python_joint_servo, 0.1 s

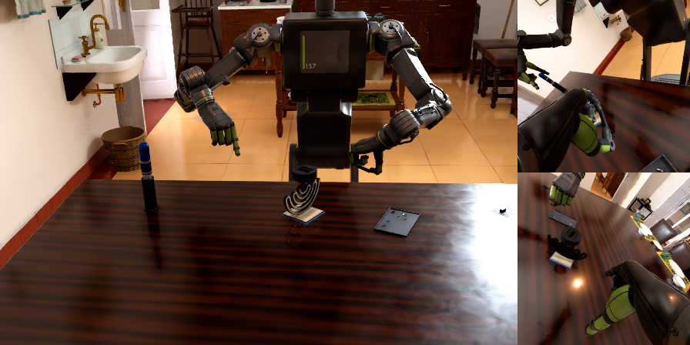R joints 32 50 -14 102 77 -85 -20, 475 -290 217, -5 5 -100, 70 71 0, 71, tips 15 -13 123, 15 103 124, 6 44 74, -10 41 66, -21 39 59. L joints 51 25 -45 71 94 -102 -85, 454 120 134, -12 -8 -99, 54 83 -13, 19, tips 17 -24 106, 17 -71 107, 7 -44 66, -10 -41 60, -21 -41 54. Torso joints 452. Base. Camera 2046 0 828, -91 -11 -40, -11 99 -4
right.servo_j([0.555, 0.878, -0.240, 1.784, 1.341, -1.477, -0.353])
right.gripper.move(0.071)
right.move_thumb(0.015, -0.013, 0.123)
right.move_index(0.015, 0.103, 0.124)
right.move_middle(0.006, 0.044, 0.074)
right.move_ring(-0.010, 0.041, 0.066)
right.move_little(-0.021, 0.039, 0.059)
left.servo_j([0.898, 0.435, -0.781, 1.236, 1.637, -1.786, -1.484])
left.gripper.move(0.019)
left.move_thumb(0.017, -0.024, 0.106)
left.move_index(0.017, -0.071, 0.107)
left.move_middle(0.007, -0.044, 0.066)
left.move_ring(-0.010, -0.041, 0.060)
left.move_little(-0.021, -0.041, 0.054)
torso.move(0.452)
base.move(0.000, 0.000, 0.000)

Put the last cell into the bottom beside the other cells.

right.servo_j([0.556, 0.877, -0.241, 1.784, 1.340, -1.477, -0.351])
right.move_thumb(0.015, -0.012, 0.123)
right.move_index(0.015, 0.106, 0.124)
right.move_ring(-0.010, 0.040, 0.065)
left.servo_j([0.964, 0.328, -0.808, 1.184, 1.604, -1.780, -1.422])
left.gripper.move(0.004)
left.move_thumb(0.017, -0.027, 0.105)
left.move_index(0.017, -0.069, 0.106)
left.move_ring(-0.010, -0.041, 0.059)
